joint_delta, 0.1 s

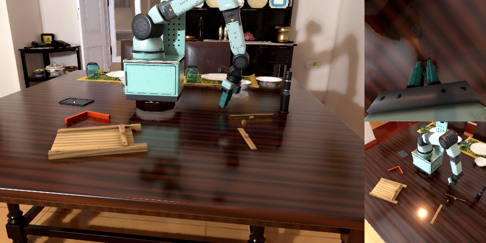R joints -69 57 14 111 -8 32 31, 27 336 38, -19 -28 -94, -83 55 0, 14. Camera 1436 313 429, -94 -12 -33, -13 99 1

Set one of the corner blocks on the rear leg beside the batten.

R532456497533465519446486
